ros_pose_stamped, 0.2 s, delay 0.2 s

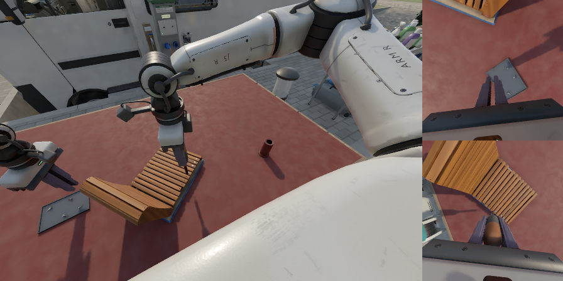R 404 -56 177, 0 0 -100, 95 -30 0, 33. L 526 326 73, 1 4 -100, -93 36 1, 10. Base. Head -25 50. Camera 140 -33 553, 58 -27 -77, -42 -91 0
right_pose: {position: {x: 0.4038, y: -0.0556, z: 0.1774}, orientation: {x: 0.805, y: 0.593, z: 0.000, w: 0.002}}
right_gripper: {position: 0.0331}
left_pose: {position: {x: 0.5259, y: 0.3265, z: 0.0728}, orientation: {x: -0.565, y: 0.825, z: 0.016, w: 0.017}}
left_gripper: {position: 0.0095}
base: {forward: 0.0000, left: 0.0000, turn_left: 0.000}
head: {pan: -0.438, tilt: 0.872}

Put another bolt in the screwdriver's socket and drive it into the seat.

right_pose: {position: {x: 0.4036, y: -0.0557, z: 0.1787}, orientation: {x: 0.805, y: 0.593, z: -0.001, w: 0.002}}
right_gripper: {position: 0.0000}
left_pose: {position: {x: 0.5157, y: 0.3880, z: 0.0390}, orientation: {x: -0.566, y: 0.824, z: 0.016, w: 0.021}}
left_gripper: {position: 0.0098}
base: {forward: -0.0002, left: 0.0000, turn_left: 0.000}
